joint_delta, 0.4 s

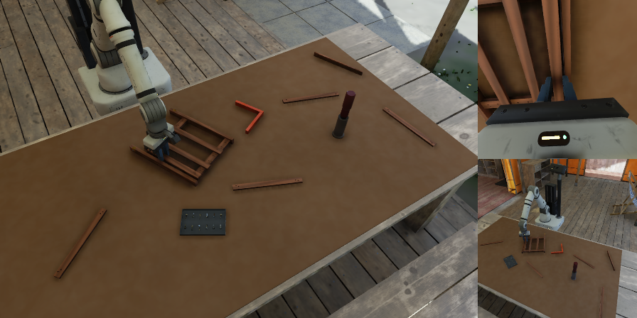R joints -1 29 111 0 40 -25, 554 7 803, 0 -1 -100, 45 -89 0, 20. Torso joints 380. Base. Camera 1424 -191 1849, -53 32 -78, 51 86 1

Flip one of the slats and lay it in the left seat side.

R500504503503492494494
